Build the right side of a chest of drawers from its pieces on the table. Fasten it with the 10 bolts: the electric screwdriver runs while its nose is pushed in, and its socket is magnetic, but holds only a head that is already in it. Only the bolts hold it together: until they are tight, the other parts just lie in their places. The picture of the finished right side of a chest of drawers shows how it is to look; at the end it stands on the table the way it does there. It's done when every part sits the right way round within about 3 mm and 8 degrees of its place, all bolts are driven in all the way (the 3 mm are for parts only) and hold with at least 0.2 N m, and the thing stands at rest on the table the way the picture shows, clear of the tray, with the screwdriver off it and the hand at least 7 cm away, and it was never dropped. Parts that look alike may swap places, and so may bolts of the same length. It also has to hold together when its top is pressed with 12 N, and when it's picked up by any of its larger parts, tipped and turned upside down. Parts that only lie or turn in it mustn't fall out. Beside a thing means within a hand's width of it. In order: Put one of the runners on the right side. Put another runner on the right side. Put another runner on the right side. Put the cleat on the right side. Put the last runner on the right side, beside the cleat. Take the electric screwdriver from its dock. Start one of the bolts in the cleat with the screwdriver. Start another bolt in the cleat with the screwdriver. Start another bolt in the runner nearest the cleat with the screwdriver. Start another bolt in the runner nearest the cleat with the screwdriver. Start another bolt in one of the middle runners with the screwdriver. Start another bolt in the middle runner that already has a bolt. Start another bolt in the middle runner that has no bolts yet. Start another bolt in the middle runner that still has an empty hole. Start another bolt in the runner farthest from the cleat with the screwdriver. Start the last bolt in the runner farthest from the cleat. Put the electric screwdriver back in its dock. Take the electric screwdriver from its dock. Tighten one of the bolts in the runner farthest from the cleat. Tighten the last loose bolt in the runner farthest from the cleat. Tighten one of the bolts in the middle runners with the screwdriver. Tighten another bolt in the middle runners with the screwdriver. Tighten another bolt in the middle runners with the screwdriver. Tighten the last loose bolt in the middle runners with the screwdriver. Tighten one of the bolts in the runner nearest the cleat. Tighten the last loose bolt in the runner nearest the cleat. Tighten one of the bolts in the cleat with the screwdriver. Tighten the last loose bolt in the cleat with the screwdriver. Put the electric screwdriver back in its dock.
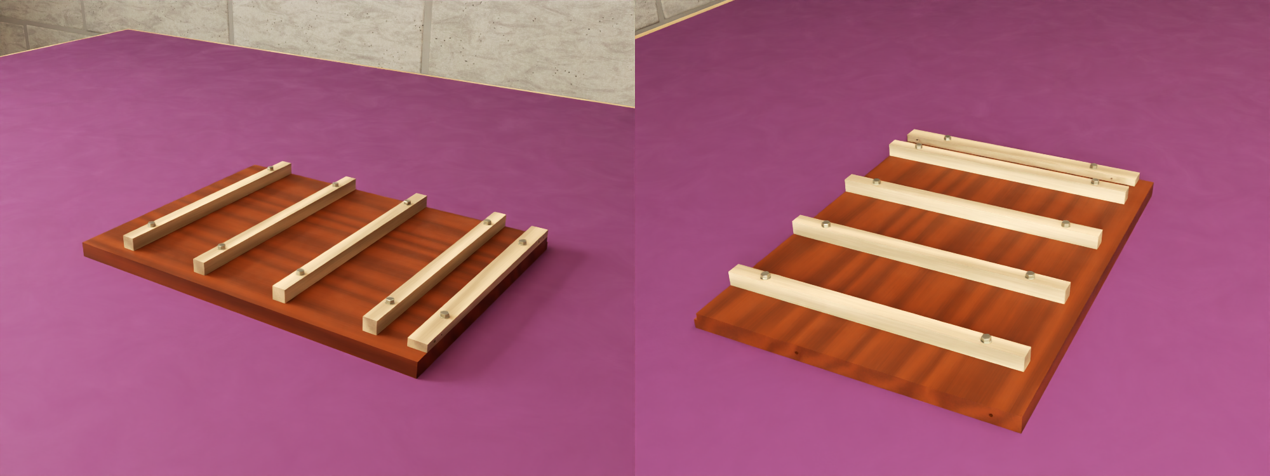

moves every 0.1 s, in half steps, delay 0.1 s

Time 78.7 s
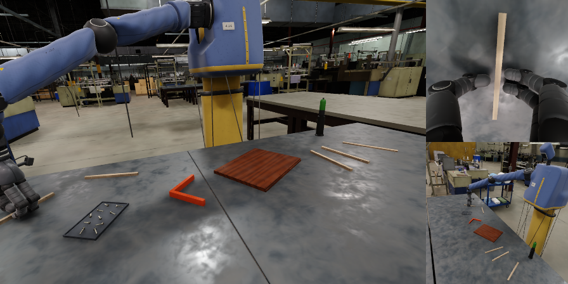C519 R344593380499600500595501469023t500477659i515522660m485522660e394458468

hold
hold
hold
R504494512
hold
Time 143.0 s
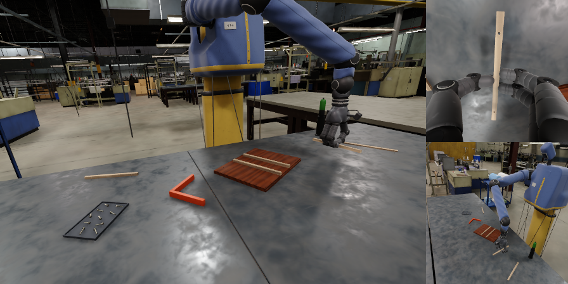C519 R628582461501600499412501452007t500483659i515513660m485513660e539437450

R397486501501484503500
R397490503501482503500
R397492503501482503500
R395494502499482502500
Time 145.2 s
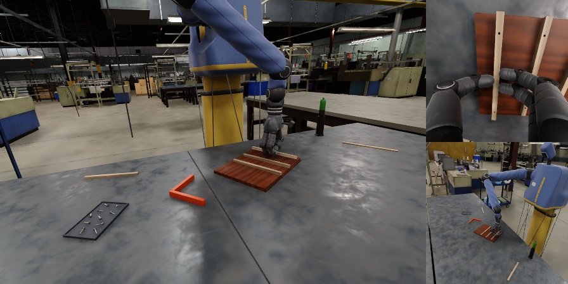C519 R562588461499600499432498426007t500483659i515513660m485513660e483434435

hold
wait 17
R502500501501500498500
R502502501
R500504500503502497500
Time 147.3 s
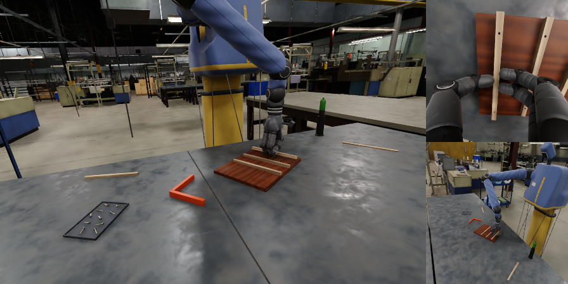C519 R562588461499600499433499426007t500483659i515513660m485513660e483434435

R500504500
R501504498503500497500
R503504499501500496500
R503504499
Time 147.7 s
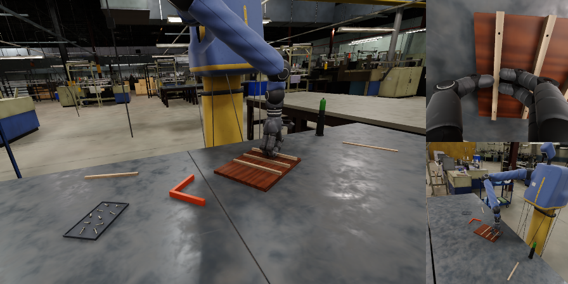C519 R562589461501600501432502426007t500483659i515513660m485513660e481435435

R499502502
R501500503
Rm500498499
Rt500502499
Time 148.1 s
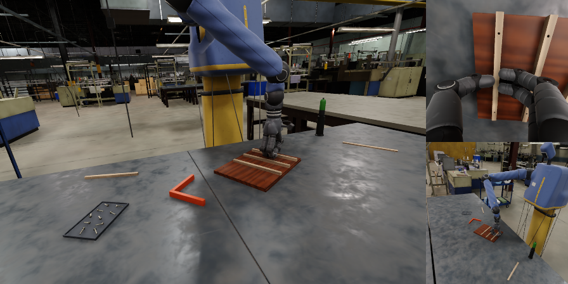C519 R562590460502600502432503427005t500485658i515512659m485512659e480436436

Rm500498500
hold
hold
Rt500503499i500498499
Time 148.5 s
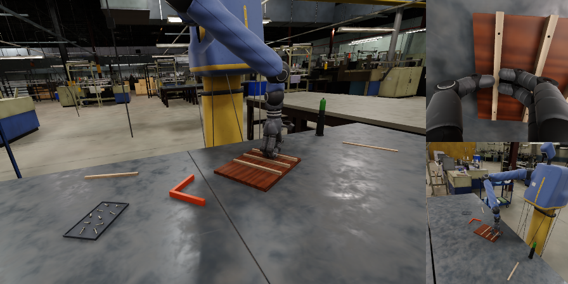C519 R562590460502600502432503427005t500485658i515512659m485512660e480436436

hold
Rm500498499
hold
hold
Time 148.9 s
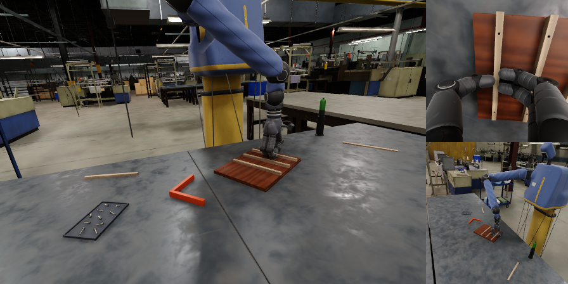C519 R562590460502600502432503426004t500485658i515512659m485512660e480436436

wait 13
Rt500501499
Rt500501500i500499500m500499500
Rt500499500i500501500m500501500
Rt500497500i500503500m500503500
Rt500496500i500504500m500504500
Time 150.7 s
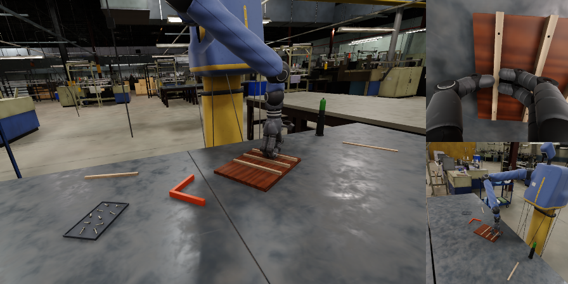C519 R562590460502600502432503427006t500484659i515512660m485512660e480436436

Rt500496500i500505500m500505500
Ri500504500m500504500
Rm500503500
hold
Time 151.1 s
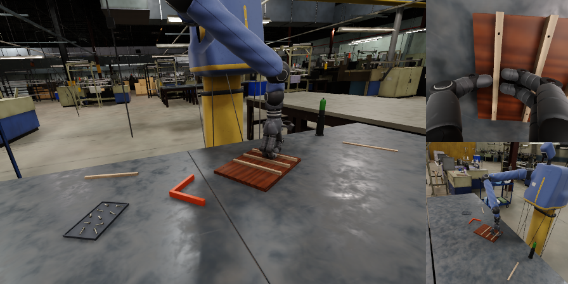C519 R562590460502600502432503427016t500480658i515518660m485518660e480436436

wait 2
R502496501
R502494501
R502492501
R499492502
Ri500501500
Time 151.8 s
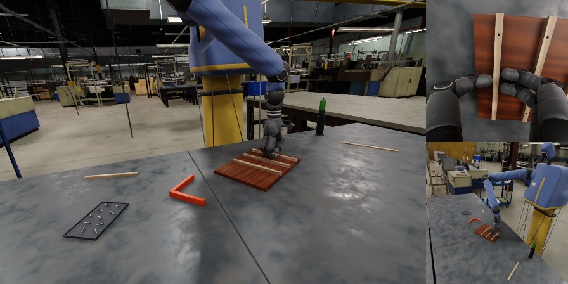C519 R562590460502600502432503427016t500480658i515518660m485518660e480436435

hold
hold
hold
hold
R501498503
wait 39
R501496503
R502488501
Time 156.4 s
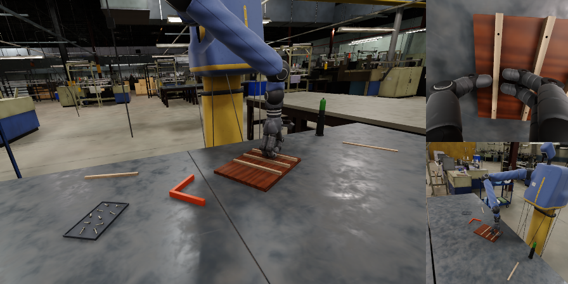C519 R562589460502600502432503427017t500479658i515519660m485518660e479435435

R502474501
R502456501
R503444503
R502438505
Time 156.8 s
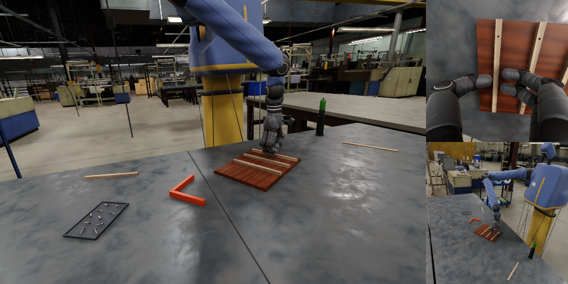C519 R563582460503600501432503427017t500479658i515519660m485518660e478430435

R501440503e491458497
R501456503502500501500
R501470503
R501488504
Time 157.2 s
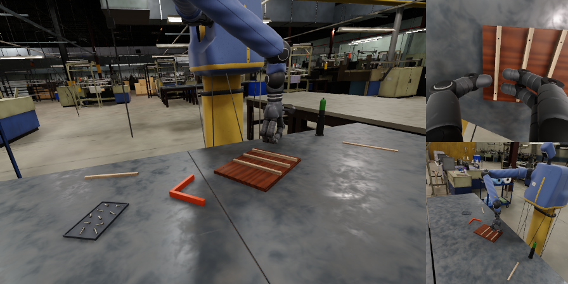C519 R562573460503600502432503427017t500479658i515519660m485518660e476423434

hold
hold
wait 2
B500502500
B500511500
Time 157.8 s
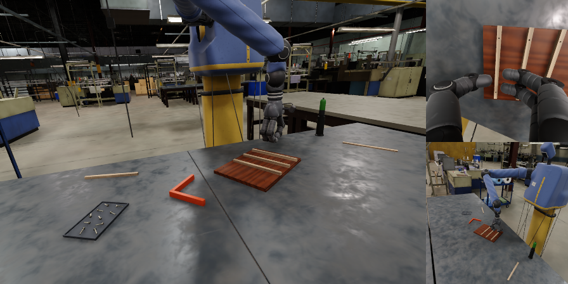C519 R563572460502600502432503427017t500479658i515519660m485518660e477423434

B500524500
B500538499
B500550499
B500558500
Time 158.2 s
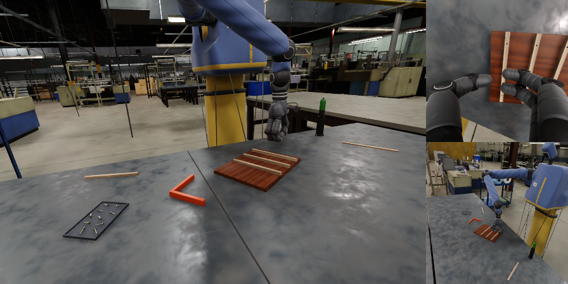C519 R573572464503600502432503427017t500479658i515519660m485518660e491423439

B500563500
B500563500
B500558500
B500551500
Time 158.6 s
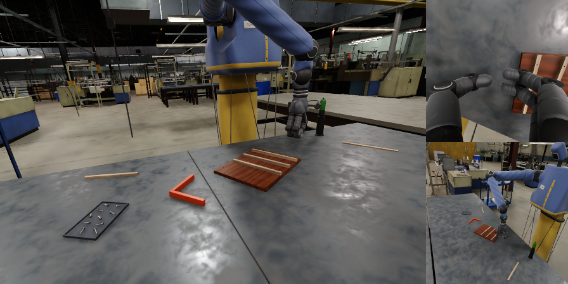C519 R598572472502600502432503427017t500479658i515519660m485518660e514423447

B500541500
B500529500
B500514500
hold
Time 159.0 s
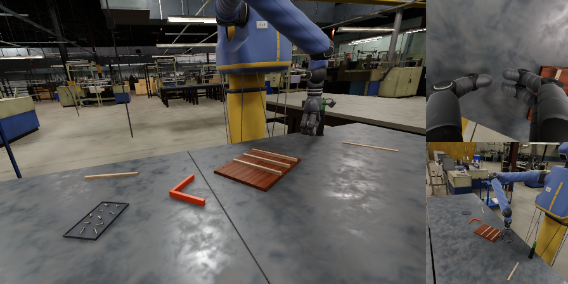C519 R612572477502600502432503427017t500479658i515519660m485518660e525423451

hold
hold
hold
hold
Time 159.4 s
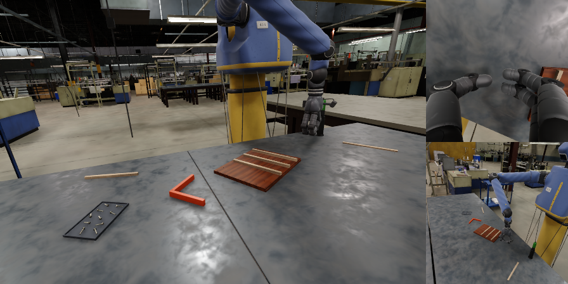C519 R611572477503600502432503427017t500479658i515519660m485518660e526423451

hold
hold
hold
hold
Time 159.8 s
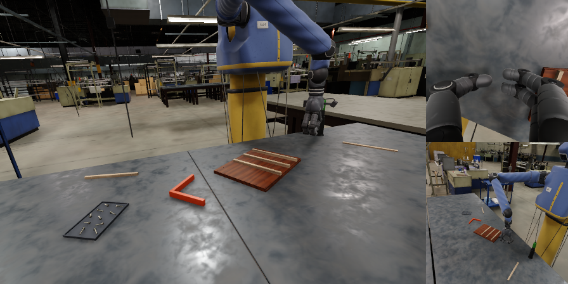C519 R612572477502600502432503427017t500479658i515519660m485518660e526423451

hold
hold
hold
hold
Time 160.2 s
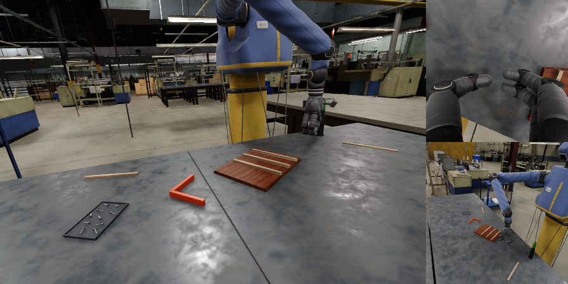C519 R612572477502600502432503427017t500479658i515519660m485518660e526423451

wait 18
R504496501t500495500i500505500m500506500
R510490502
R524484504
R545480506
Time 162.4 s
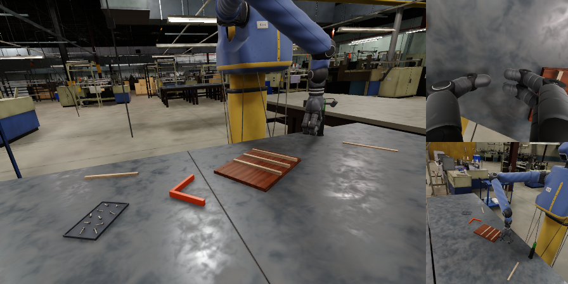C519 R613571477503600502432503427025t500475659i515523660m485523660e527422451

R566480507
R585482505
R600488506
R606496507497502501500
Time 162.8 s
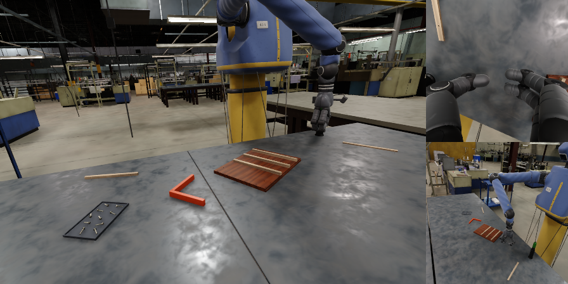C519 R628568477502600502432503427027t500474658i515524660m485524660e542422452

R609502505497502501500
R607506505e601514520
R605510504
R604512506498500499500
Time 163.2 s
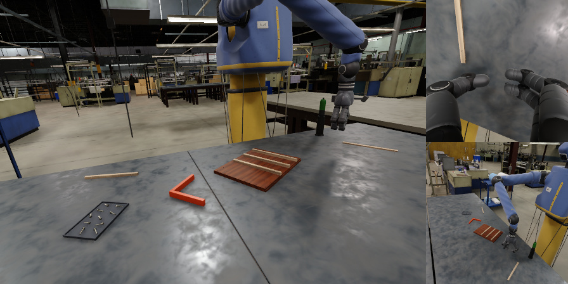C519 R650569478501600502431502427027t500474658i515524660m485524660e563425456

R602516507
R598524506497502501500
R588532504
R576542508
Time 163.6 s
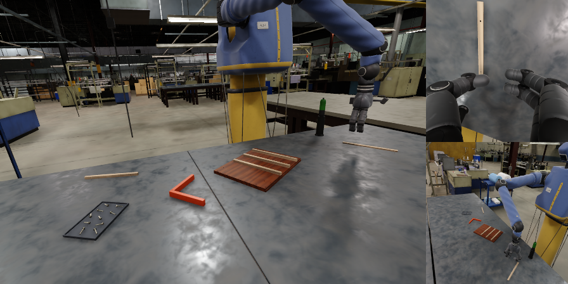C519 R668573478501600501431501428027t500474658i515524660m485524660e578430461

R559548507
R540552508
R526550505
R511542504
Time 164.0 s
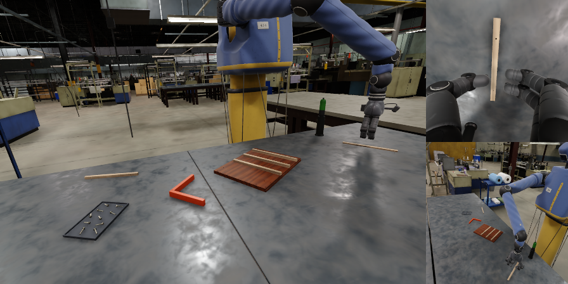C519 R682584480500600501431501428027t500474658i515524660m485524660e592440469

R504532501
R499522502
R501512503
hold
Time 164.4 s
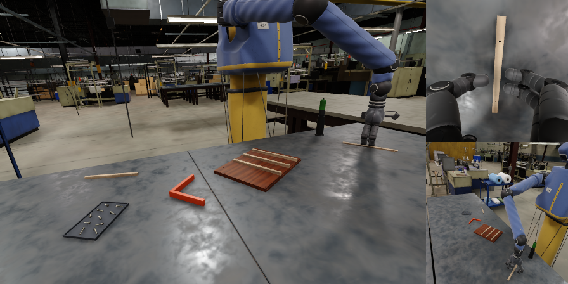C519 R683591480500600501431501428027t500474658i515524660m485524660e593444471

hold
R499498502
hold
hold
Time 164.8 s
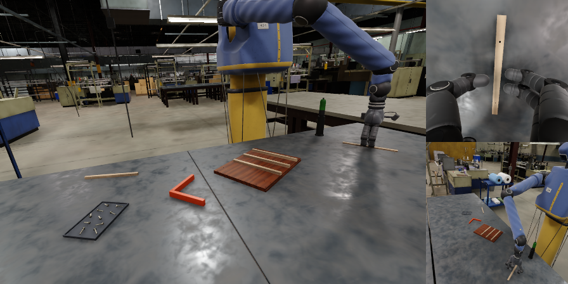C519 R683591480501600501431501428027t500474658i515524660m485524660e593444471

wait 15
R499500502
R498506499
R498506499
R500504500
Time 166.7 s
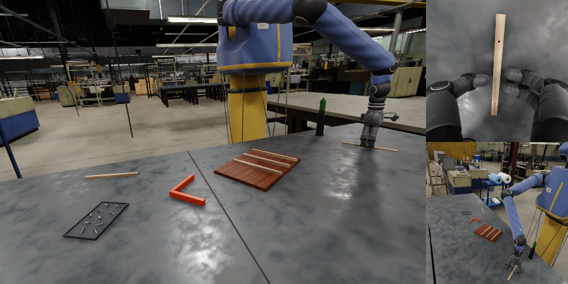C519 R683592479501600501431501428027t500474658i515524660m485524660e593445471

R499502502
R499502502
hold
R499500502
